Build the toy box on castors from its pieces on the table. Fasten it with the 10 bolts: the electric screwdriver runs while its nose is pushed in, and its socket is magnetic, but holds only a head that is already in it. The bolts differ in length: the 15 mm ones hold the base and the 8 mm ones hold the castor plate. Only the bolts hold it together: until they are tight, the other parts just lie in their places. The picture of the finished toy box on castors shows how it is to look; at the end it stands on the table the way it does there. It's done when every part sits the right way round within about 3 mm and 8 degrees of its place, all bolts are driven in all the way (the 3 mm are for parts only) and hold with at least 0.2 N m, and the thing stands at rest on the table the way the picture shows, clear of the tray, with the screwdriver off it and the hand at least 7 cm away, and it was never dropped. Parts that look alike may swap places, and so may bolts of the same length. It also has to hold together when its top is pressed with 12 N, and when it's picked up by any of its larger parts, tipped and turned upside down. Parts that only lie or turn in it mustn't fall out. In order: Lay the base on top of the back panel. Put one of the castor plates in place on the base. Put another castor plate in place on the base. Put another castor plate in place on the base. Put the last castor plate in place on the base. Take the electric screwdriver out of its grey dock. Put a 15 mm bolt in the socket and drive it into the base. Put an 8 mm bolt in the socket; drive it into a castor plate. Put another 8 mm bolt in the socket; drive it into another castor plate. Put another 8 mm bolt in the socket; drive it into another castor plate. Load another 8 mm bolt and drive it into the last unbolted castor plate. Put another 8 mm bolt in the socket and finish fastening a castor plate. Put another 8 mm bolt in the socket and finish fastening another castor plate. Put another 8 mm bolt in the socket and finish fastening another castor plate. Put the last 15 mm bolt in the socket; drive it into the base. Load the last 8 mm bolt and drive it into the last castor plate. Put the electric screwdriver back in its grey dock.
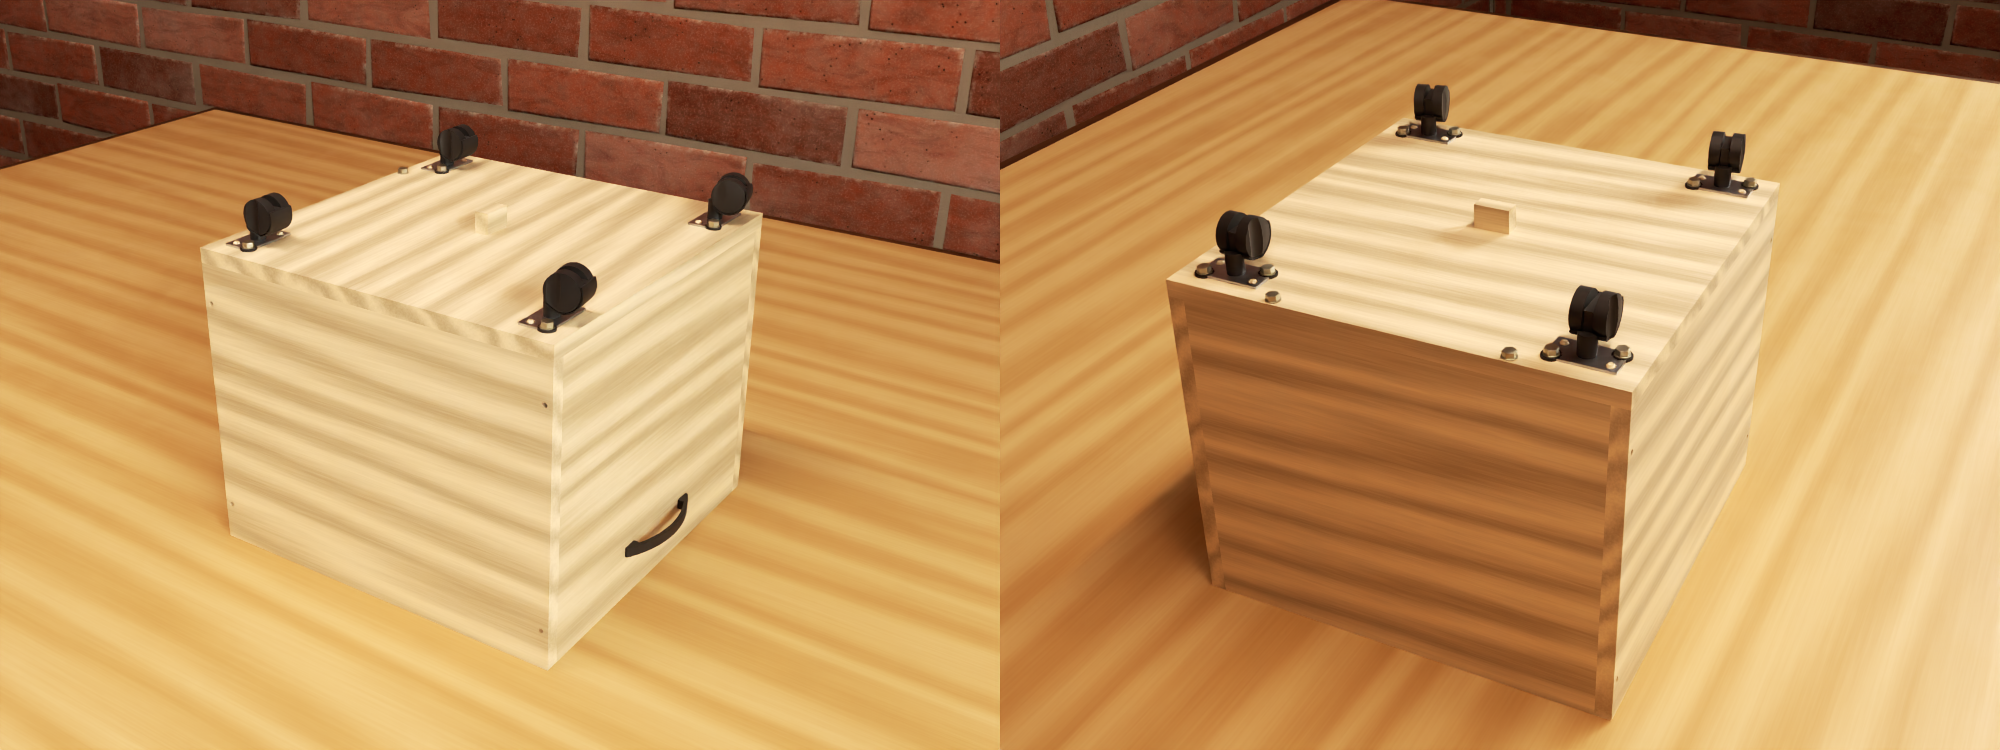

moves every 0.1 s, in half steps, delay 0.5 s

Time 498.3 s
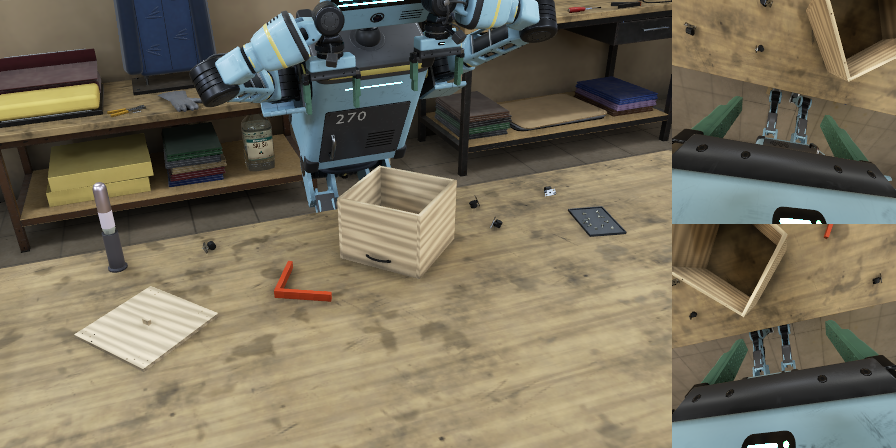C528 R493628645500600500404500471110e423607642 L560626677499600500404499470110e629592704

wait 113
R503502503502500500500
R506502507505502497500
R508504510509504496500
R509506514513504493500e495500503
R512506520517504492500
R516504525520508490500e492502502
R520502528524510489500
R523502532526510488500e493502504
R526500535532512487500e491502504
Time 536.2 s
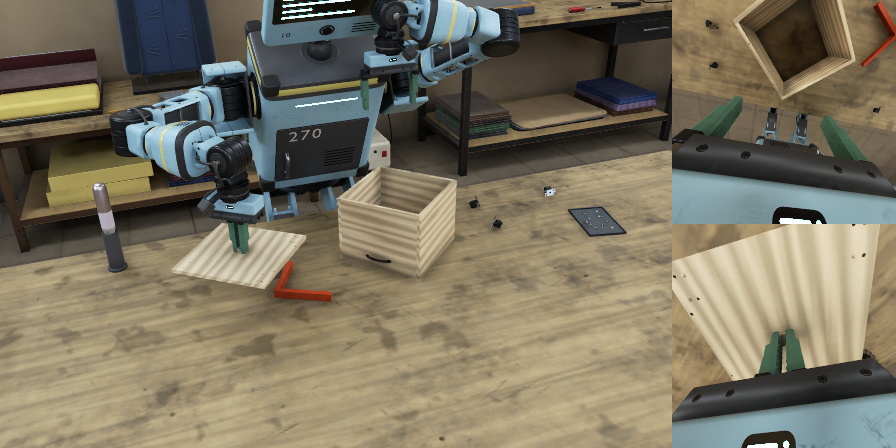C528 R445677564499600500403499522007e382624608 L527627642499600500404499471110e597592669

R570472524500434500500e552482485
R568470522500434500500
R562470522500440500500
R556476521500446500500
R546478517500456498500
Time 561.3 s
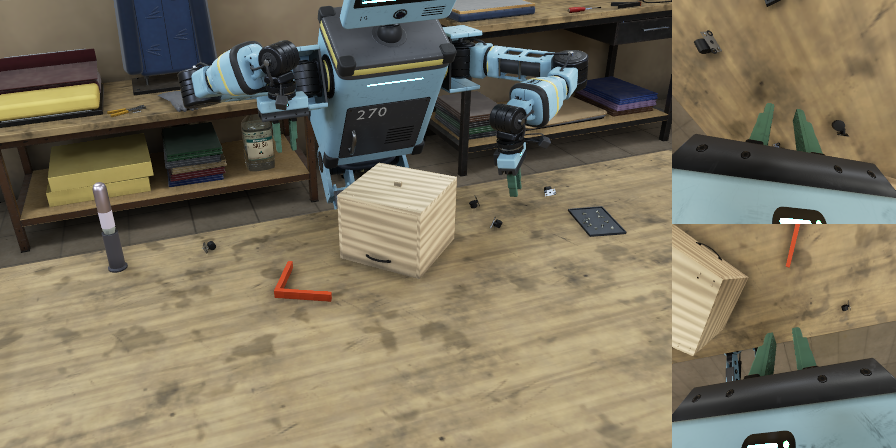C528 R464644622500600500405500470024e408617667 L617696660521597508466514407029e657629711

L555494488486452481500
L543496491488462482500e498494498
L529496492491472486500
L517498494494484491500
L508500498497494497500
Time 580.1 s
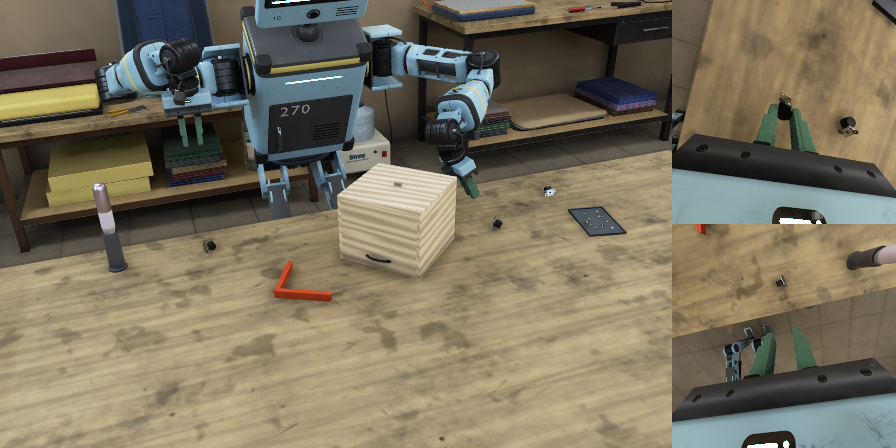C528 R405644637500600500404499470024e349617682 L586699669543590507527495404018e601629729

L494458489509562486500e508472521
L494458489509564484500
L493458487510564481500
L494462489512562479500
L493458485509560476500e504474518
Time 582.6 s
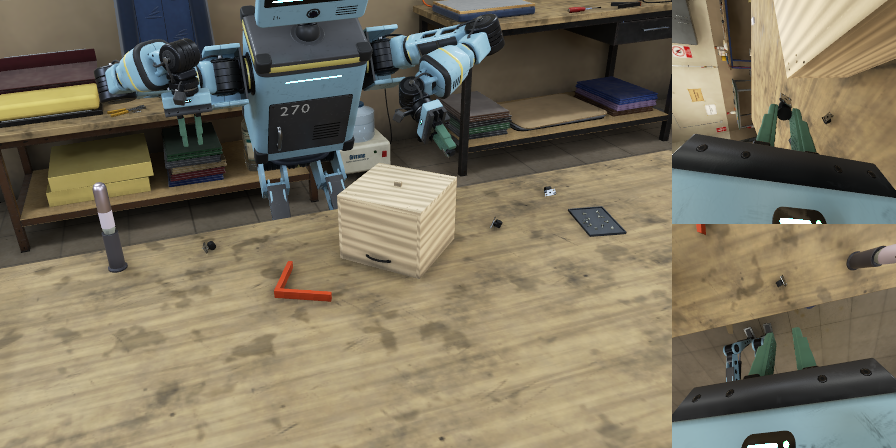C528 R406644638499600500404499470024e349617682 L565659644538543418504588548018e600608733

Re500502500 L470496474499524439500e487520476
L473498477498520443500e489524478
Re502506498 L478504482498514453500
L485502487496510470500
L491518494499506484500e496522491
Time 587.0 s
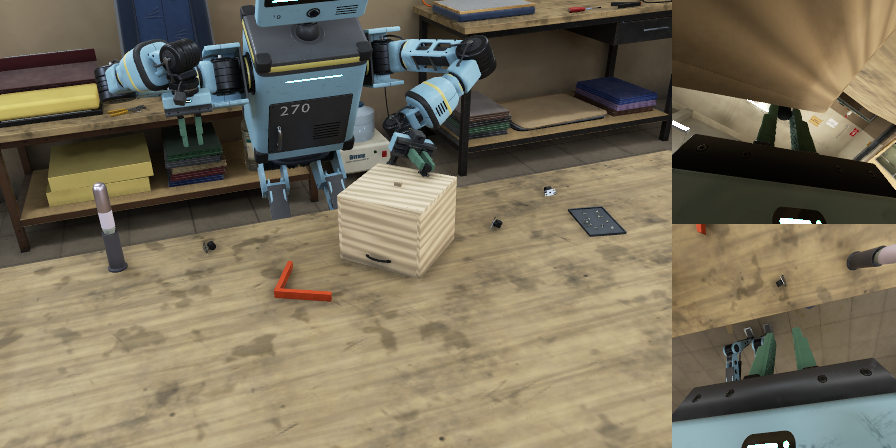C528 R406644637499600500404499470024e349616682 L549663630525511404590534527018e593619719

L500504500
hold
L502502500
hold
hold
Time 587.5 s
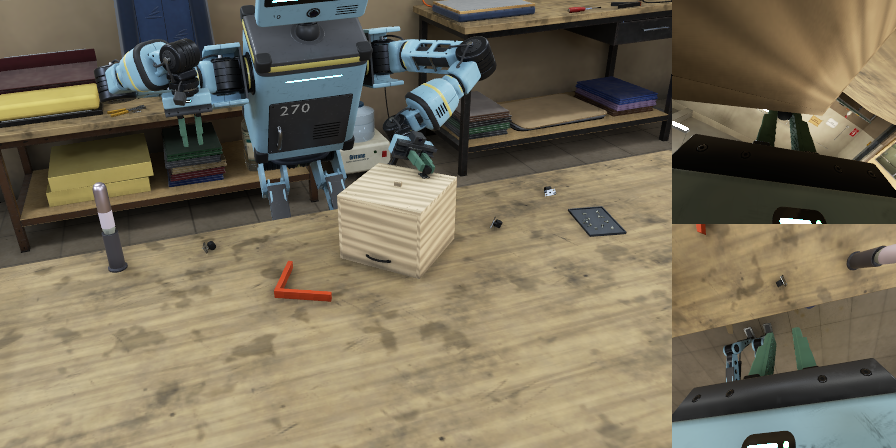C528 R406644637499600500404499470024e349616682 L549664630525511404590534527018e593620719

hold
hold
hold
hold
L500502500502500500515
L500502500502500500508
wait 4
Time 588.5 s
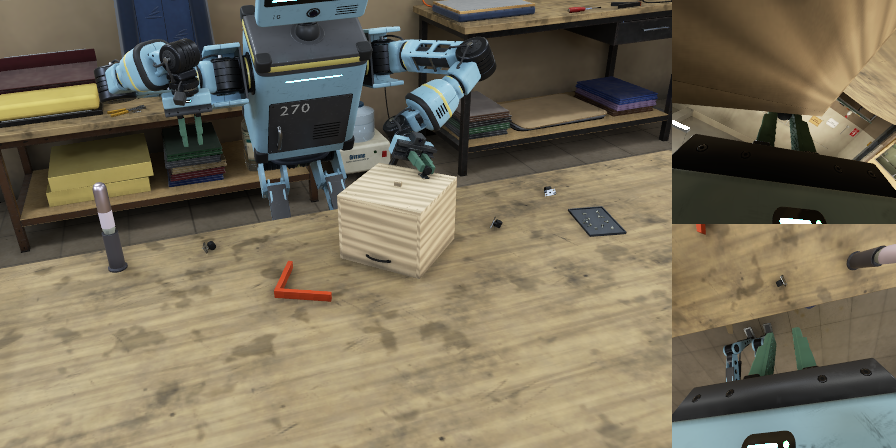C528 R405644638500600500404500470024e349616682 L550664630525511404590535527021e593620719

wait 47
L499500504
L494494520
L490488531503498505503
L490486531510498516500
L494488522520496526500
L500490508529492541500
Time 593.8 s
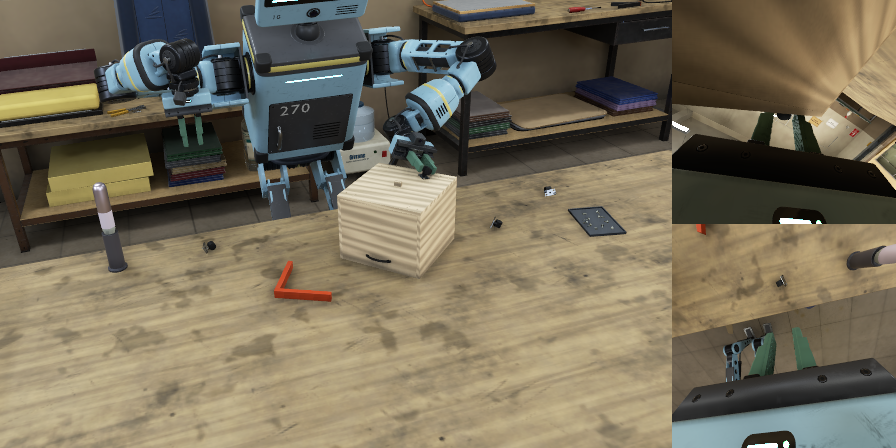C528 R405644637500600500404499470024e349616682 L550664630525511404590534527026e593620719

L500492500535486550500
L501492496539482551500
L501490494539480549500e495464507
L503490493539476547500
L501494496541472547500
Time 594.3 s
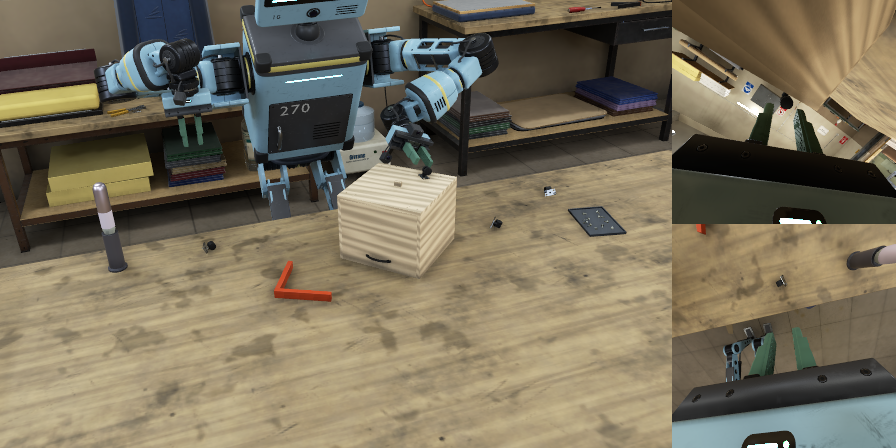C528 R406644638500600500404500470024e349616682 L548661636525525406583544534029e596616723

L501496496542470544500
L503500493543468540500
L502502491542464536500
L502506491544462534500
L502506489545460529500e453500453
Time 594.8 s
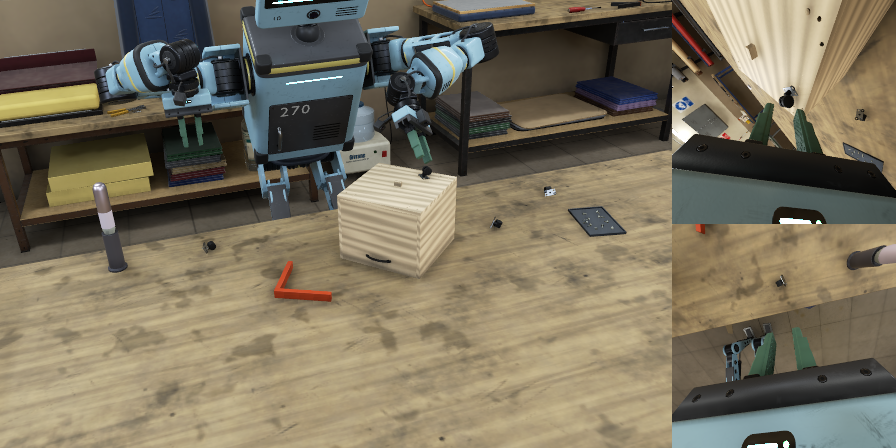C528 R405644638499600500404499470024e349617682 L548659635519566427548558565029e595609724

L500506490544460525500
L500506492543460521500
L501510494540464516500
L503518493526474509500
L503524493513486503500
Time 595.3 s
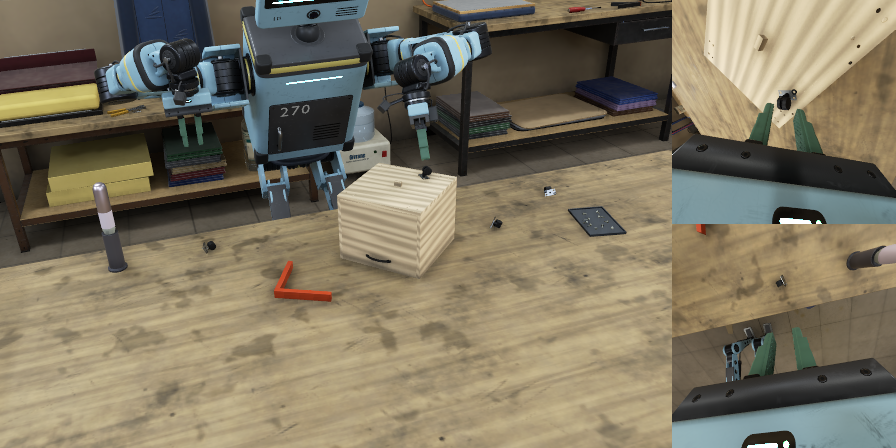C528 R405644638499600500404499470024e349617682 L549659633509593465503535594029e586608715

L503524497
L502518500
L502514500
L500508500
L500504500
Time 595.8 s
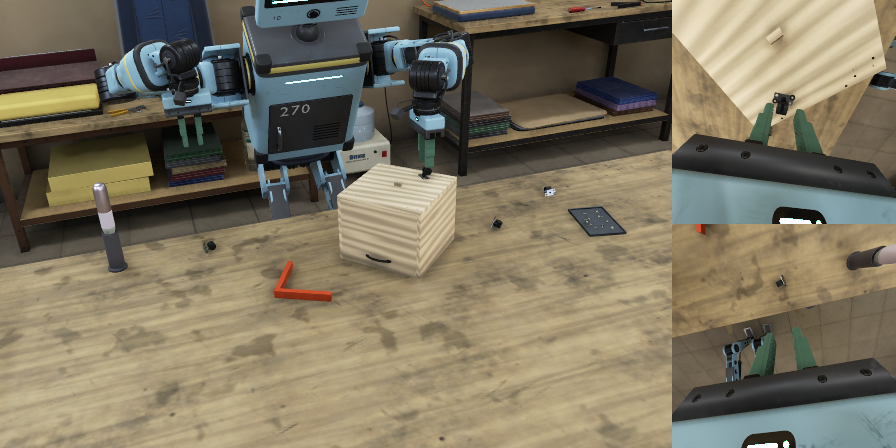C528 R405644637499600500404499470024e349617682 L549662631499600498471501596029e574612704

L502502498
L500502498502500500500
hold
L500500500500500500500
hold
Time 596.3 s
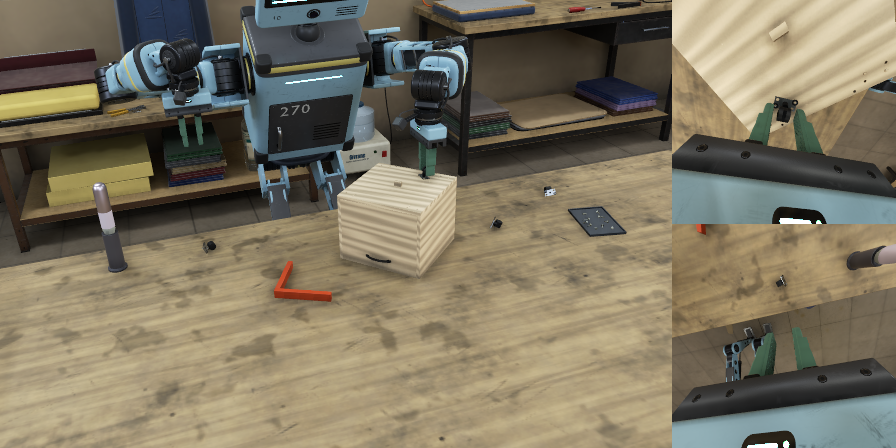C528 R406644637500600500404499470024e349617682 L549666630499600499470500595029e574614704

hold
hold
hold
hold
hold
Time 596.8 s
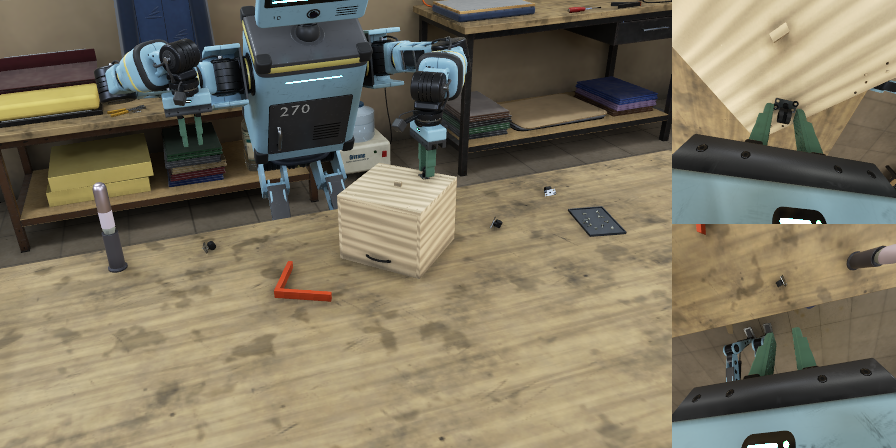C528 R405644637500600500404499470024e349617682 L549667630500600500470500595029e573614704

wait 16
L500500500500500500471
hold
hold
hold
hold
hold
hold
hold
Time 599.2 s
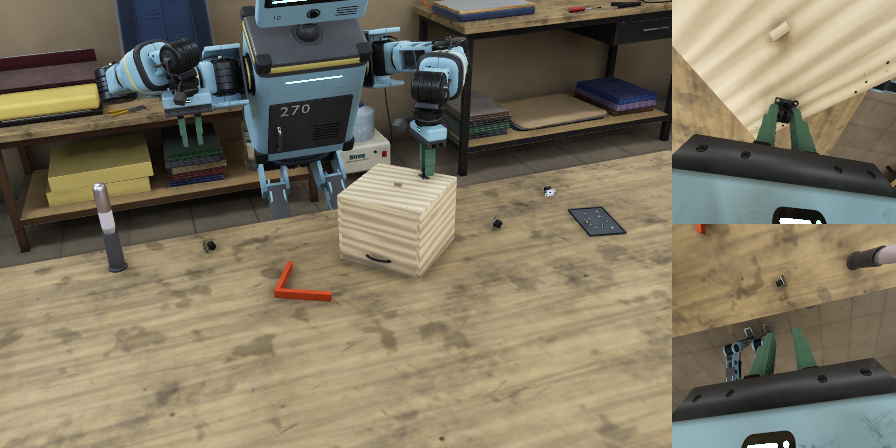C528 R405644637499600500404499470024e349617682 L549666630500600500470500595016e573614704

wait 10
L502486500e498486502
Re500498500 L502466502
L504462501500486500500
L507480505502468500500e498486502
L508480500500452500500
L506492501500440500500
L504498501500432500500
L504494499500430500500e498490502
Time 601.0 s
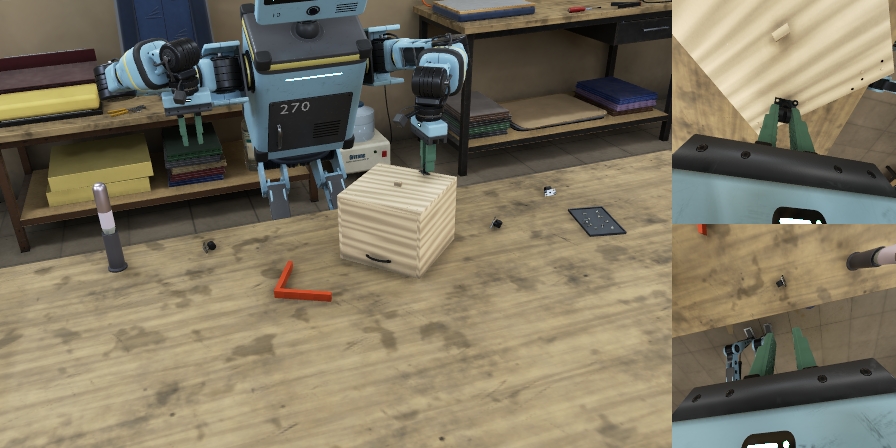C528 R406645638499600500404499470024e349617682 L550662630499600500469500595016e573612704

L506496499500430500500
L506498499500432500500
L506500501500432500500
L507500503500430500500e501492504
L507500503500430500500
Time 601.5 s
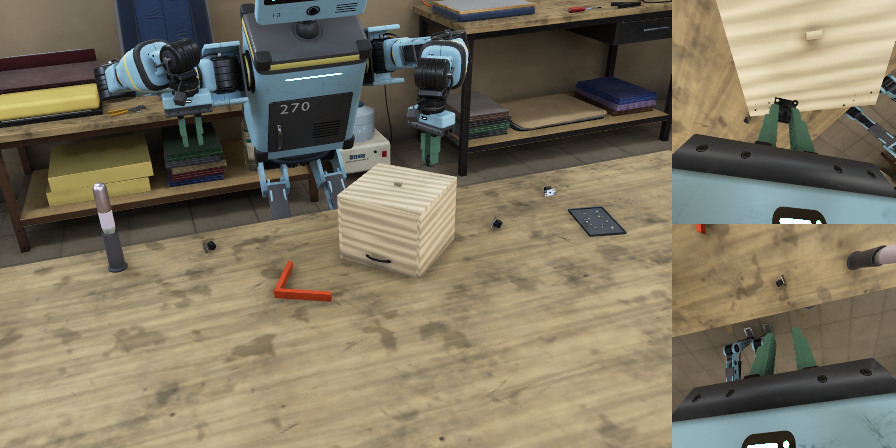C528 R406644637499600500404499470024e349616682 L551659631499600500426500567016e573609705

L506498501500430500500
L508496498500432500500
L510500498500432500500
L510500498500432500500e500490502
L510500498500430500500
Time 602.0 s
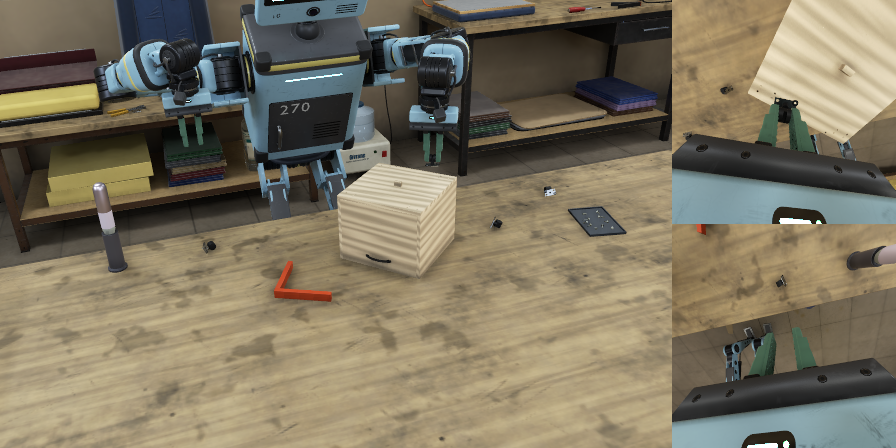C528 R406645637499600500404499470024e349617682 L553659631499600500400500508016e573608705

L508500500500430500500
L509506502500430500500
L508498500500432500500e499490504
L508498500500430500500
L506496501500430498500
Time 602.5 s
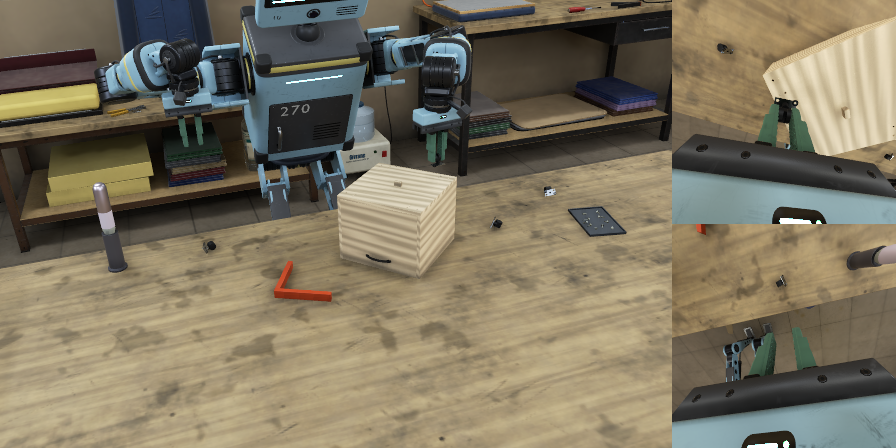C528 R406644637500600500404500470024e349616682 L555657630499600500416499446016e573606706

L509498502500432498500
L508500500500432500500
L508500498500430500500e496492501
L504500499500430500500
L504500499498432500500
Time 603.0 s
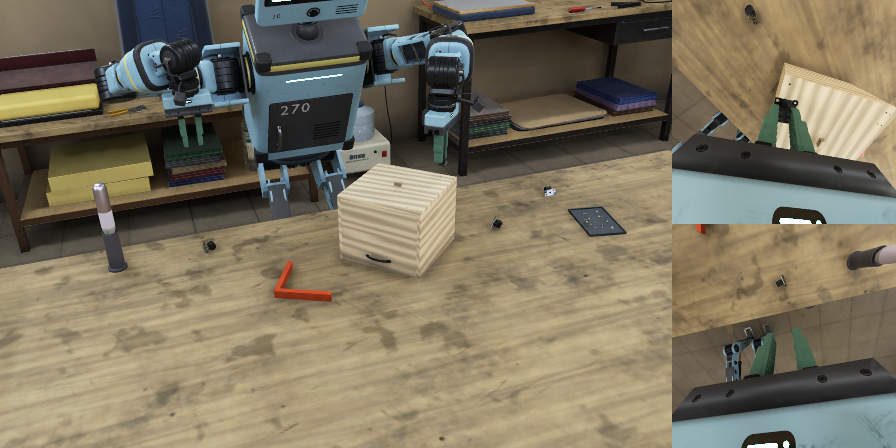C528 R405644637500600500404500470024e349616682 L558658631500600500467499406016e573605706

L506502501500432500500
L506502501500430500500e496492501
L504502499500432500500
L504500499500438500500
L506502501500450500500
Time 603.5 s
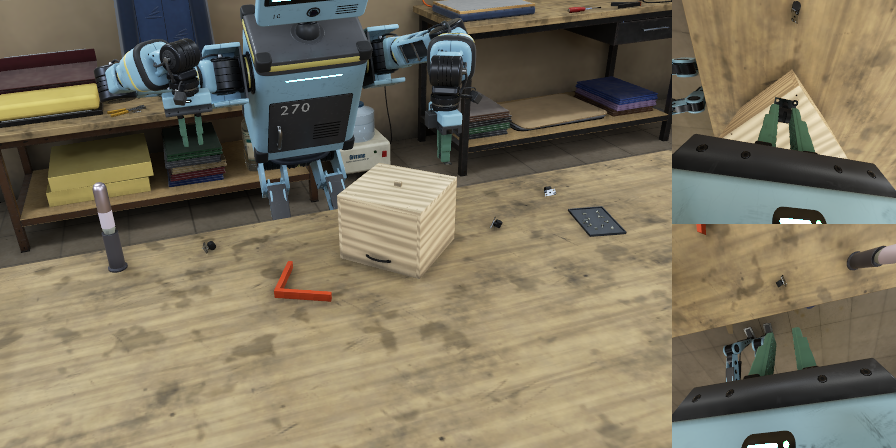C528 R405644637500600500404500470024e349616682 L559658631500600500531500405016e573604707

L506506501500466500500
L506510501500484500500
L506516501500494500500
L504516501
L502512500
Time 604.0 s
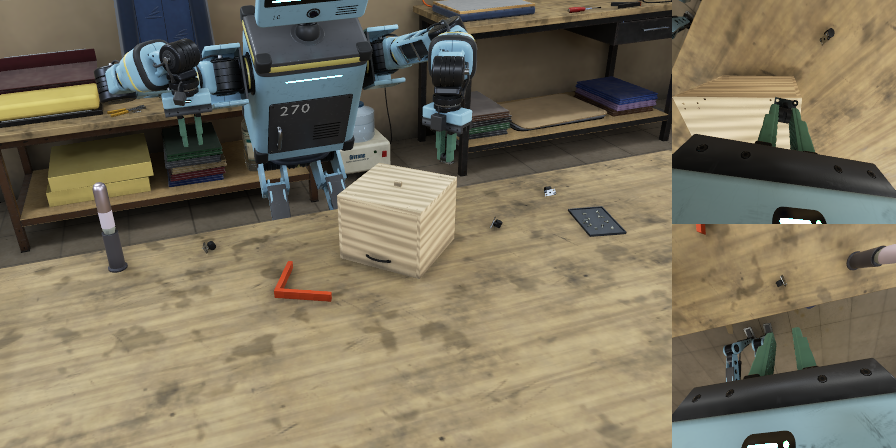C528 R405644638500600500404499470024e349617682 L561658630500600500580500440016e573603707

L500506500
hold
L500502500
hold
hold
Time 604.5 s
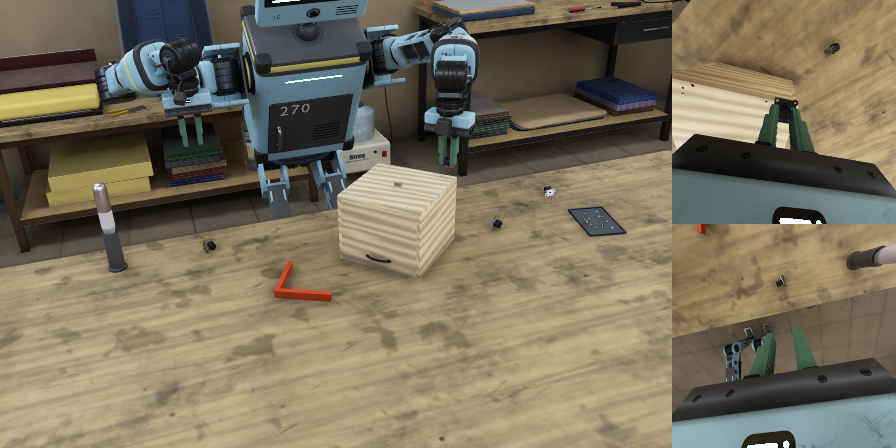C528 R406644637499600500404499470024e349617682 L562662631500600500587500450016e574604707

hold
hold
hold
hold
hold
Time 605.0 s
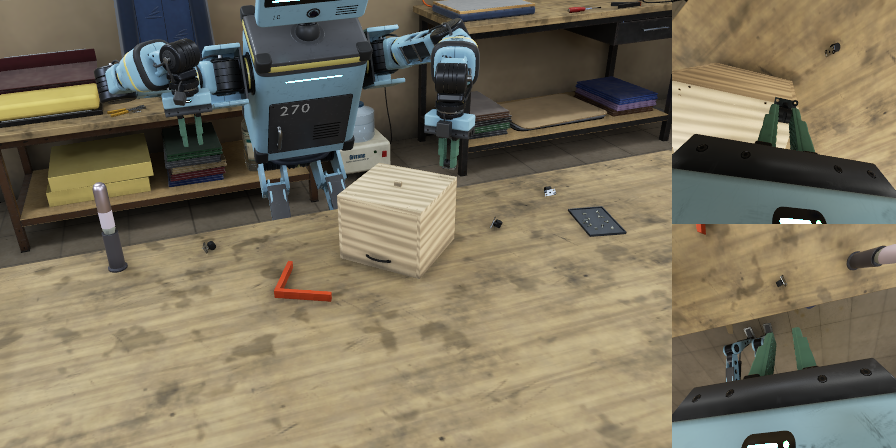C528 R405644637499600500404499470024e349617682 L562662631500600500587500450016e574604707

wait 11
L498500498
L491504488
L485508477
L484510475
L487510478
L494508489
L500508498
L502506500
L500506500
L500504500
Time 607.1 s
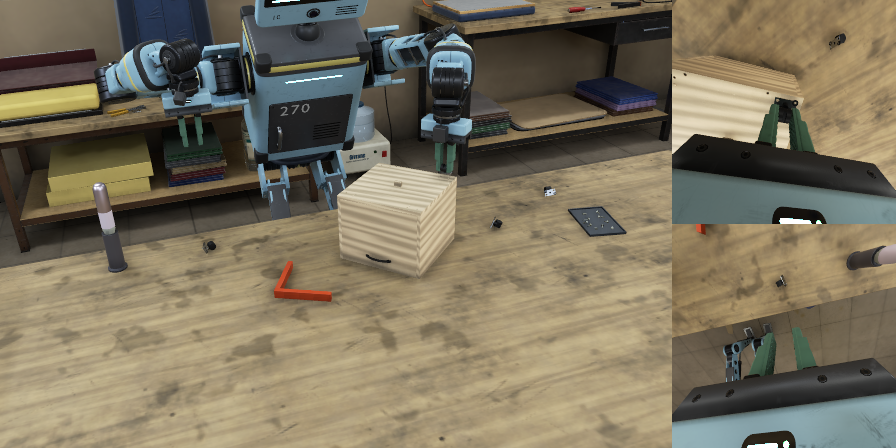C528 R405644637499600500404499470024e349617682 L559664626500600500587500450016e568608702

L500504500
hold
L500502500
hold
hold
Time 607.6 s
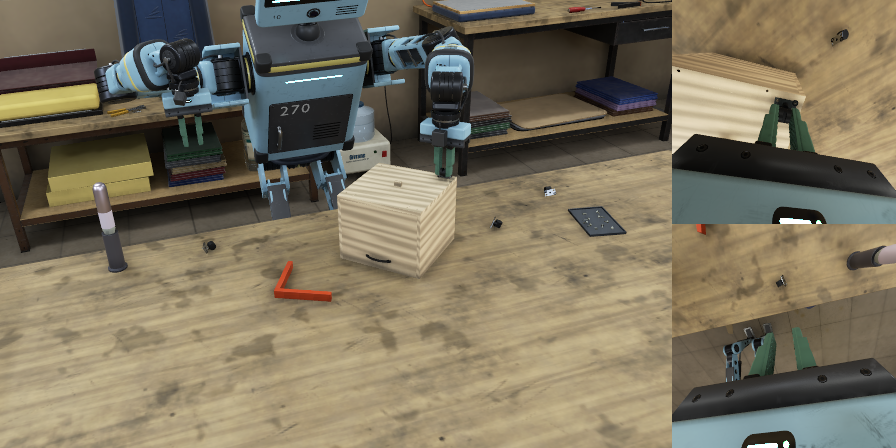C528 R405644637500600500404499470024e349617682 L559666625500600500587500450016e568608702

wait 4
L500502498
L500504498
L500506500
L502506502
L500506502
hold
L498506502
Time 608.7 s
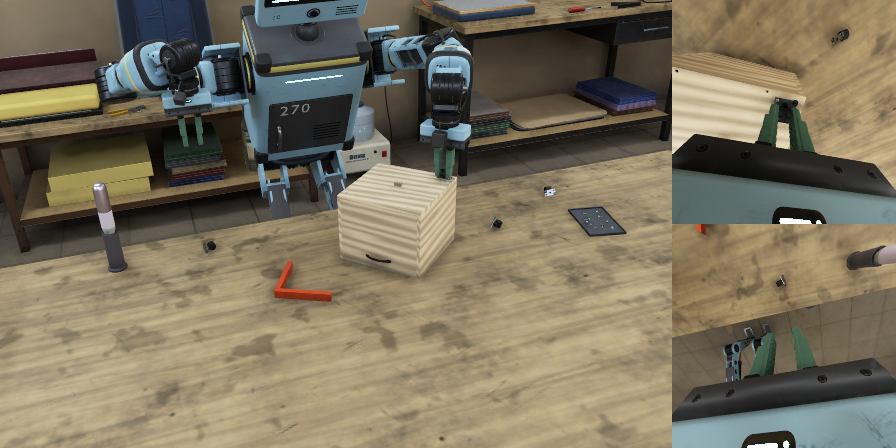C528 R405644638500600500404499470024e349617682 L559666625500600500587500450016e568609702

hold
L498506500
hold
hold
L500504500
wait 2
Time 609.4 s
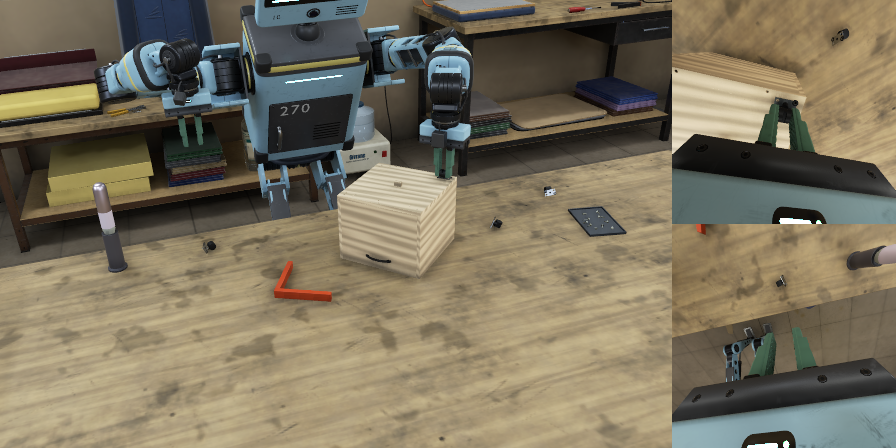C528 R405644638500600500404499470024e349617682 L559666625500600499587499450016e568609702

hold
hold
Le522558497
hold
L502506502500498502515
L500506502500498500508
L500506500500500500500
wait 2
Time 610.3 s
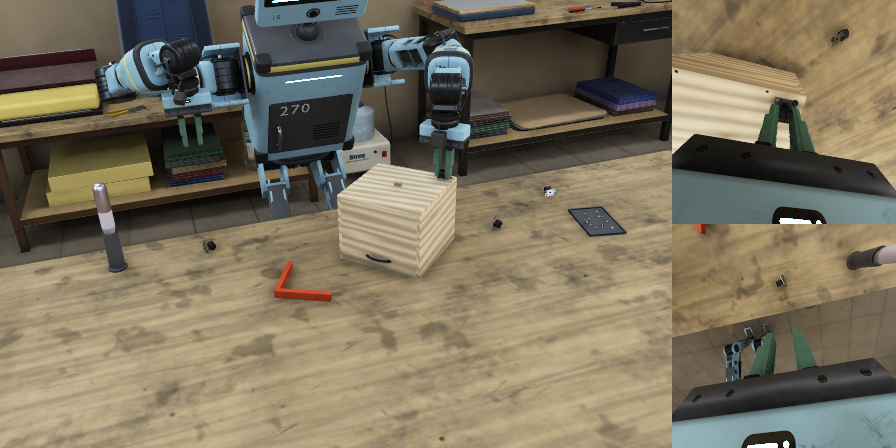C528 R406644638500600500404500470024e349616682 L559667625500600500586499449016e570615702

hold
hold
hold
hold
hold
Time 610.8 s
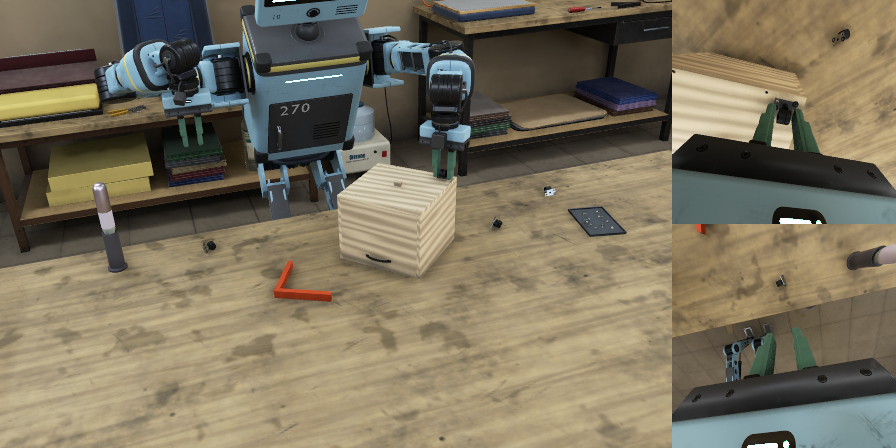C528 R405644637500600500404499470024e349617682 L559667625500600499587500450024e571616702

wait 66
R500504498500500500512 L500496502
R501518494 L500482502
R504536489 L500466502500502500500
R503556483 L504456509500510500500
R503572477 L511456524500522500500
R506582472 L522468544500542500500
R508590470 L529480561500558500500
R511594467e511520485 L533486569500564500500e569488557
R513596465 L533484569502564500500
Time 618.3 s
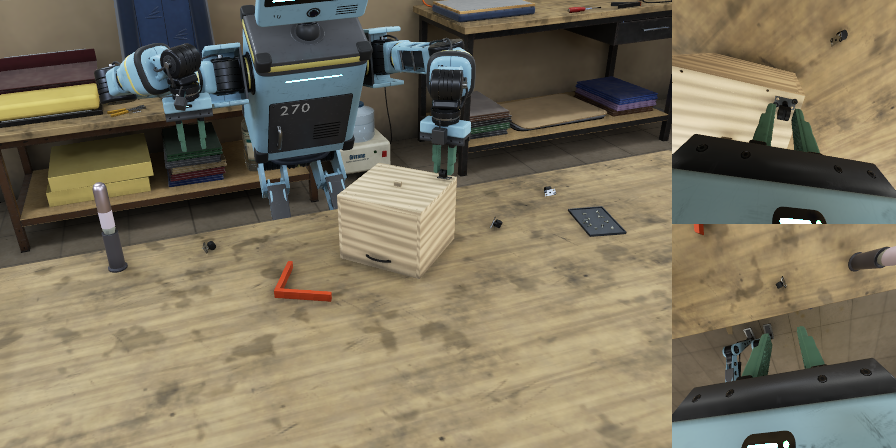C528 R406650636499600500404499470036e349619682 L559662626500600499586500448024e571613703

R513592465 L533486569502564502500
R511592467500498500500 L534488566502566502500
R511584475 L536490566502566500500
R509574484 L536488566500564500500e543500560
R504556491e507512494 L535486568500564502500
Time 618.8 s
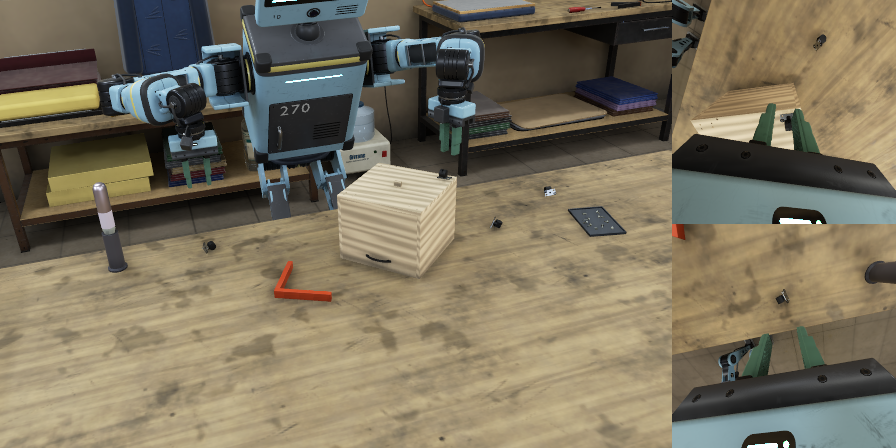C528 R408674628499600500404500470036e352625678 L566655640500600499554499416024e588610716

R502538498 L531486571502564500500
R500518498 L531486569502564500500
L531490569502564500500
L531486567500564502500
L531486567502564502500
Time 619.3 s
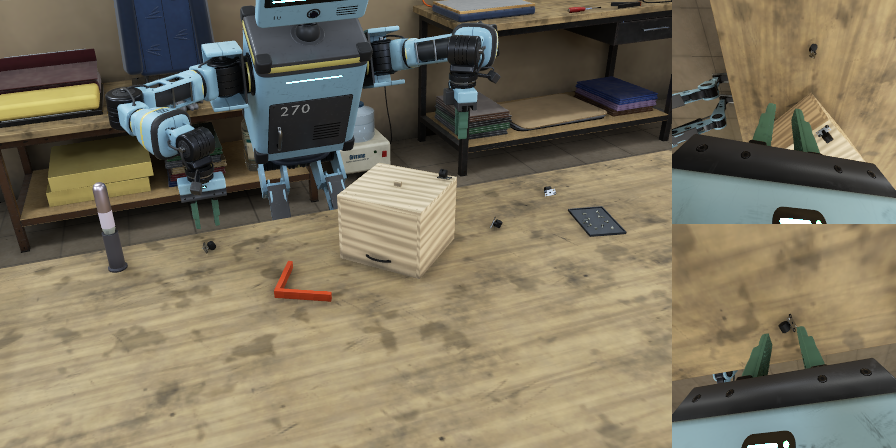C528 R411696621499600501405500469036e356632674 L575652658500600499495499400024e601610732

L529488569502564500500
L529490568500564500500
L527488562500556500500
L523488552502548500500e510504549
L518492539502536500500
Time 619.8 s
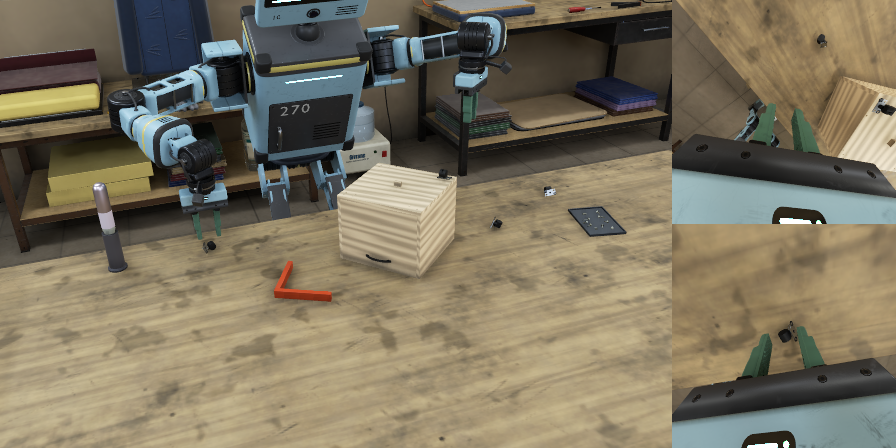C528 R411700621499600500405500469036e356633674 L584648677499600499439499421024e609614749

L513496524502524500500
L507502513502512500500
L501500504500504500500
hold
hold
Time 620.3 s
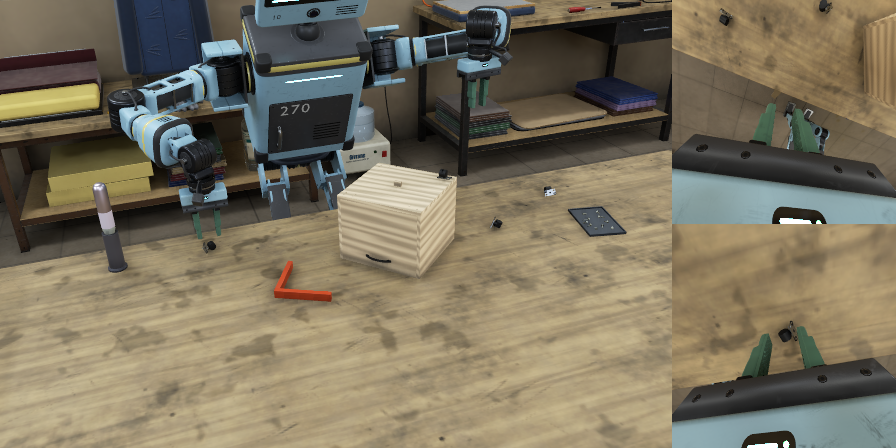C528 R411699621500600500405500470036e357631674 L591644693499600499408499462024e613616764

hold
hold
hold
hold
hold
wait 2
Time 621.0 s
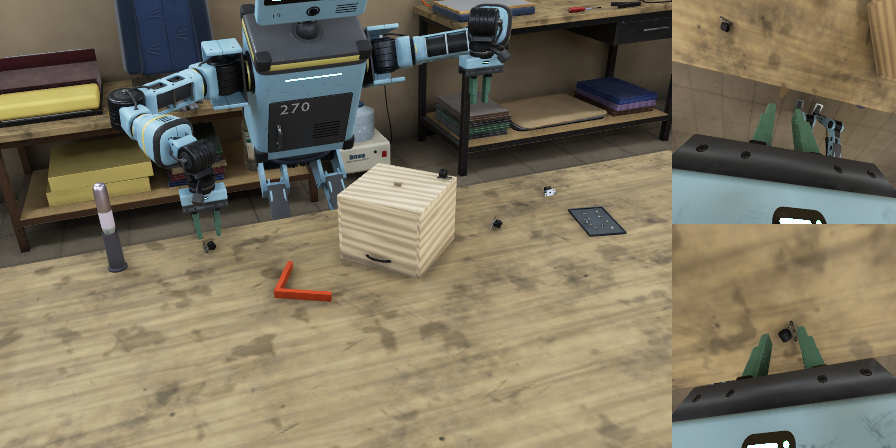C528 R411700621499600500405500470036e357632674 L592645696499600500405499469024e613617765

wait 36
R500500500500500500493
R500500500498510502500
R500500502495520505500
R503502503491532508500
R503504505490544510500
R504508507486554513500
R502508510483560514500
R502510512480562512500e510500492
R501510512478562511500
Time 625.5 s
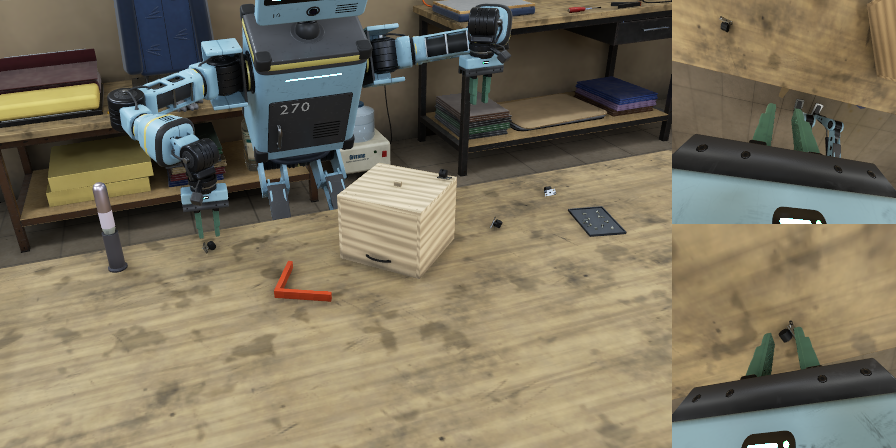C528 R411700621496600497401495484029e357632673 L592645696499600500405499469024e613617765

R500508510475562509500
R500508510473562510500
R500508510471560508500
R500508508471558506500e514506491
R497514505476544503500
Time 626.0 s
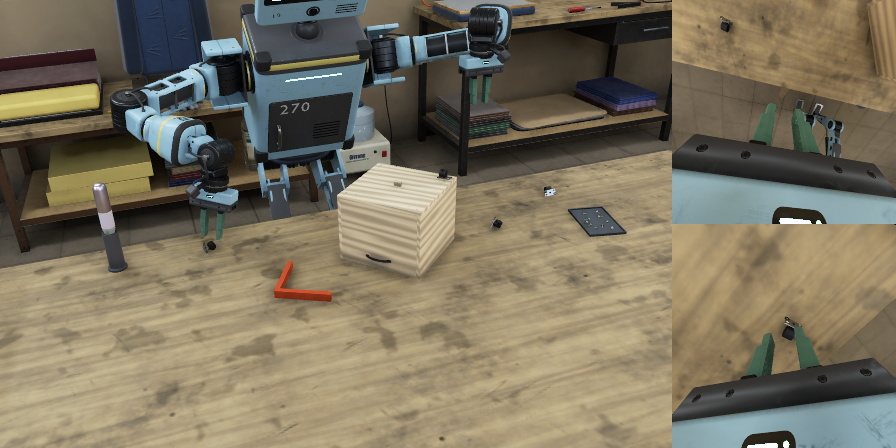C528 R411702624480597487409486539029e359632672 L592645696499600500405499469024e613617765

R497520503484528501500
R492524502492514502500 L500500500
R491522496
R492516493
R495510497
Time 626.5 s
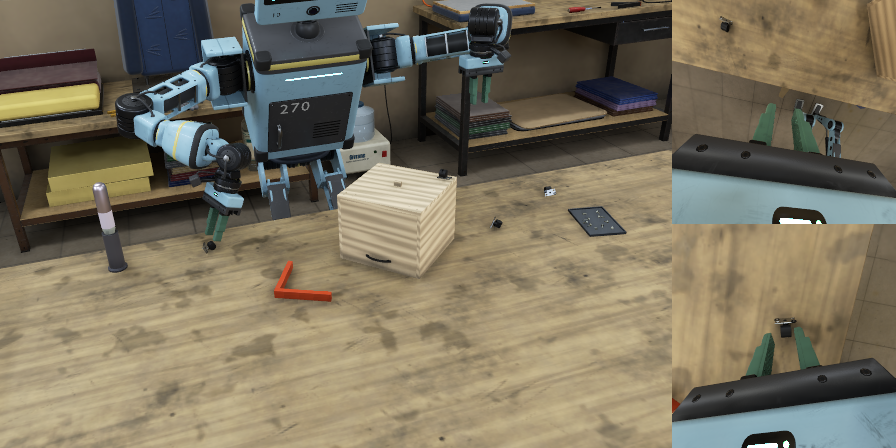C528 R411705626465591478442497581029e363635669 L592644696499600499405499469024e613616765

R498506498
R498504498
R500502500
hold
hold
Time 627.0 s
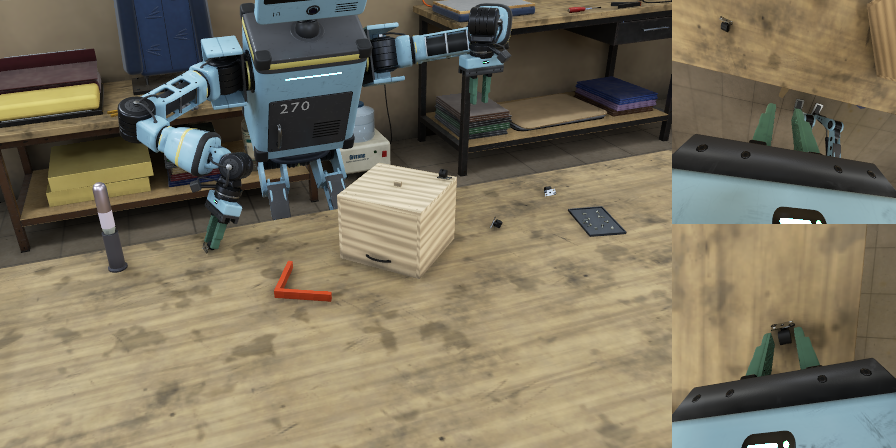C528 R410710625463590477447500585029e363637669 L592644696499600500405499469024e613616765

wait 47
R500500500500500500471
hold
hold
hold
hold
hold
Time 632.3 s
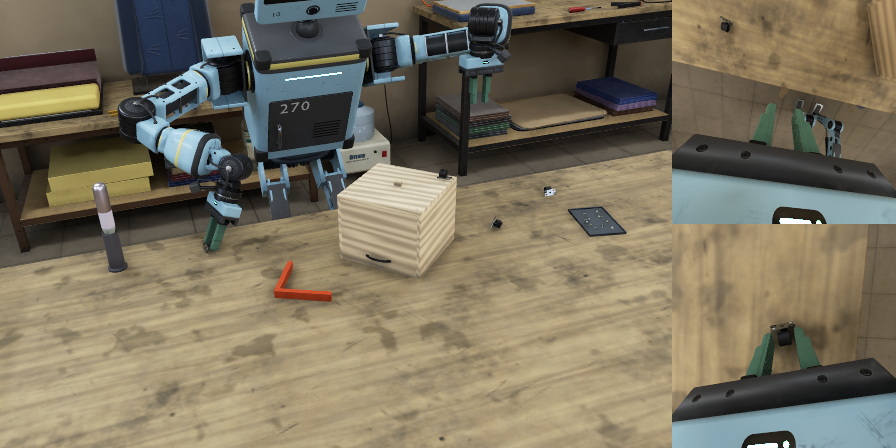C528 R409710625463590477447500585029e363638669 L592644696499600500405499469024e613616765

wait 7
R500486500
R502468502
R508446500498502490500
R516432499493504479500
R526418499491508465500e463466526 L500500500
R535408499490510455500
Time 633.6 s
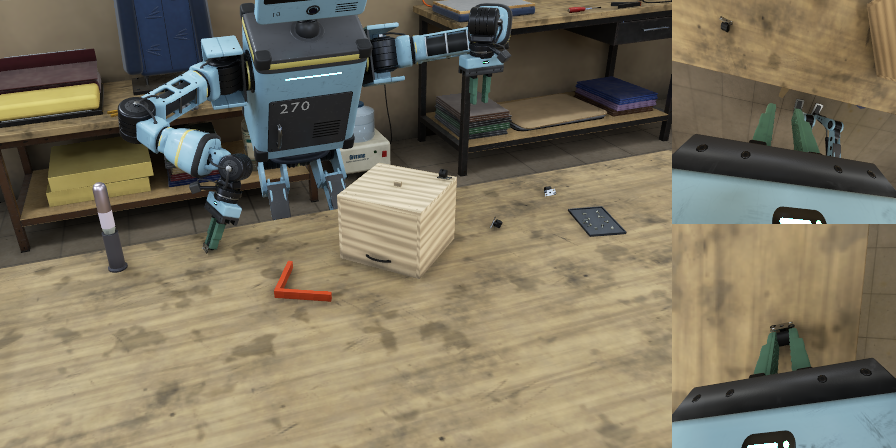C528 R409709625463590477447500585016e363637669 L592644696499600500405499469024e613616765

R538400498491510449500
R539400500493510448500
R551406499494512444500
R569418500497512439500
R591438497499510439500
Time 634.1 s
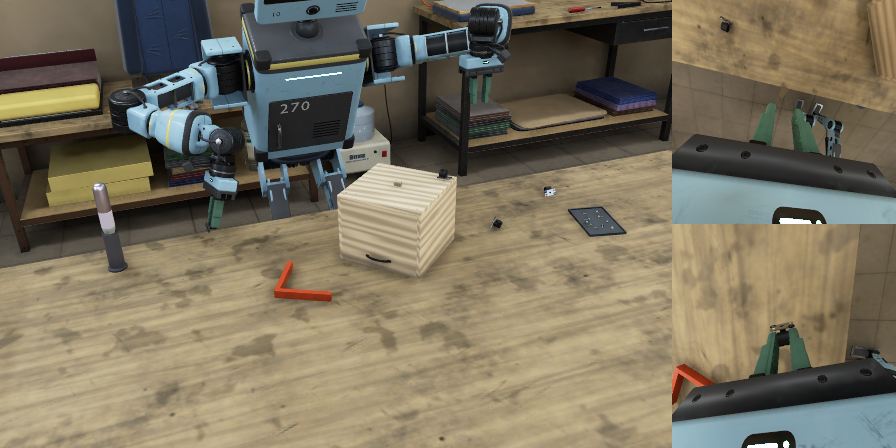C528 R415689625484595472453517587016e355630675 L592644696499600500405499469024e613616765

R605456496502510440500e507500492
R610480499504508444500
R609494501507506445500
R609500501509506447500
R610494499510504449500e531526471
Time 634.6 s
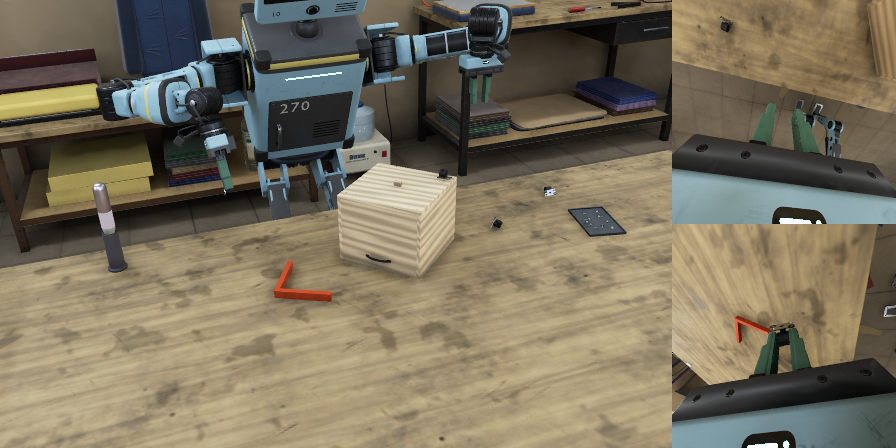C528 R432666625531589467479540589016e349628681 L592644696499600500405499469024e613616765

R613490501510502449500
R613490503512502448500
R611490503514500450500e550538467
R611494503516498450500
R611496505516496450500
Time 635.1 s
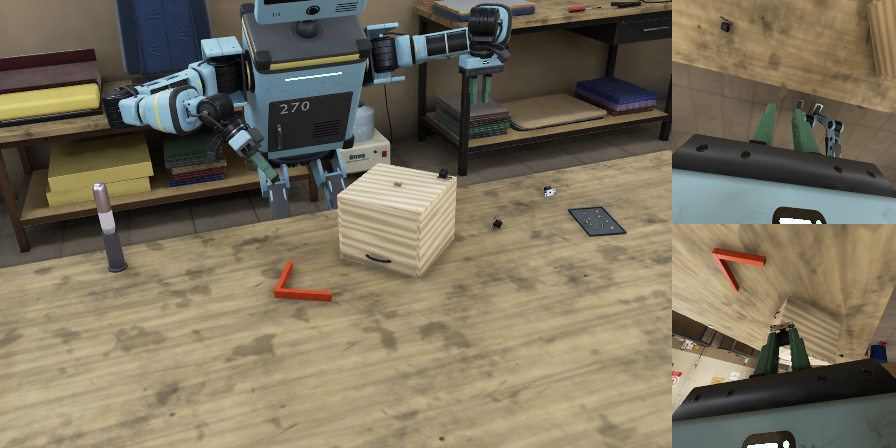C528 R461662625569566470505537593016e355632675 L592644696499600500405499469024e613617765

R610500509516494452500
R602498509515492456500
R591498505514492458500
R568504502511494467500
R542512503508496480500
